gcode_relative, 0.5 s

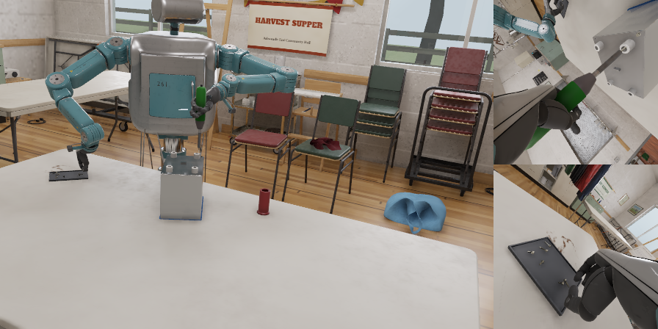R 316 -346 785, -6 -3 -100, -88 -46 7, 3, tips 17 34 106, 18 61 108, 7 43 74. L 568 134 1108, 98 2 -19, 2 99 17, 0, tips 18 -62 117, 22 -68 124, 5 -38 119. Base. Camera 2086 132 1459, -94 10 -33, 9 99 7

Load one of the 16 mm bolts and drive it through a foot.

T1 G91 G1 X0.0 Y0.0 Z0.0 A0.0 B0.0 C0.0 S3.2
T2 G91 G1 X5.1 Y-6.0 Z-3.7 A0.0 B-0.2 C0.0 S0.0
T2 M100 (middle) -1.0 0.2 -0.1
